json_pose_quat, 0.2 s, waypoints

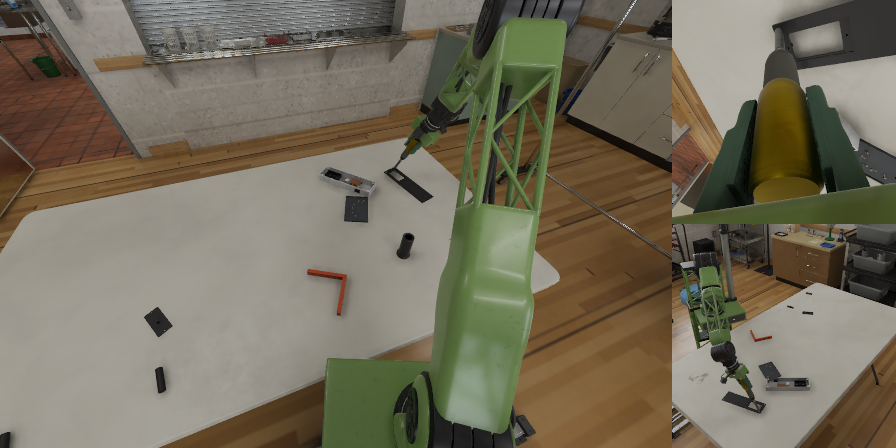R 993 -81 158, 29 33 -90, -78 -46 -42, 34. Base. Head 2 48. Camera 19 197 747, 67 2 -74, 3 -100 0
{"arm": {"position": [0.993, -0.081, 0.158], "rotation": [0.222, -0.854, 0.469, -0.048], "gripper": 0.034}, "base": [0.000, 0.000, 0.000], "head": [0.034, 0.836]}

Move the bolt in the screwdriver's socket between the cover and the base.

{"arm": {"position": [0.987, -0.084, 0.155], "rotation": [0.238, -0.851, 0.465, -0.058], "gripper": 0.000}, "base": [0.000, 0.000, -0.001]}
